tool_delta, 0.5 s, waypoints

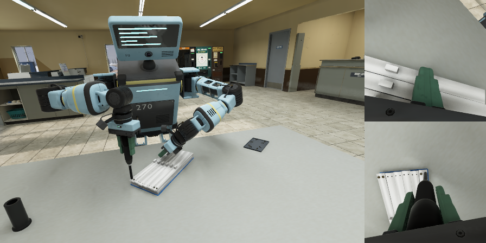R -224 318 610, -1 100 -1, -93 -1 36, 34. L -122 433 778, -65 70 30, 43 1 90, 0. Base. Camera 474, -1 32 95, 100 4 0

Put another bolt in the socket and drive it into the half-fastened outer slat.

R500500506500500500466 L499500501500500500500
